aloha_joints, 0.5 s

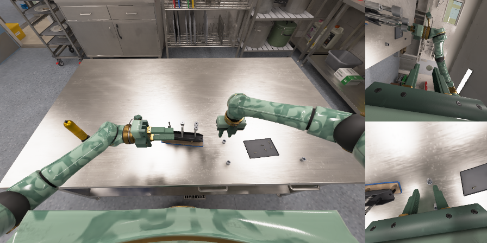R joints 64 36 -90 87 91 -85 79, 456 -200 839, 0 0 -100, 0 -100 0, 34. L joints 19 37 -42 99 147 -60 11, 368 42 996, 0 -100 1, 0 1 100, 33. Torso joints 405. Base. Head 0 55. Camera 116 0 1432, 57 0 -82, 0 -100 0
[0.332, 0.652, -0.735, 1.734, 2.568, -1.049, 0.187, 0.30, 1.121, 0.637, -1.576, 1.517, 1.583, -1.475, 1.374, 0.31, 0.405, 0.000, 0.000, 0.000, 0.000, 0.958]

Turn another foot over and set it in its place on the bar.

[0.332, 0.651, -0.734, 1.734, 2.568, -1.049, 0.186, 0.30, 1.047, 0.617, -1.572, 1.414, 1.509, -1.377, 1.280, 0.31, 0.405, 0.000, 0.000, 0.000, 0.000, 0.959]
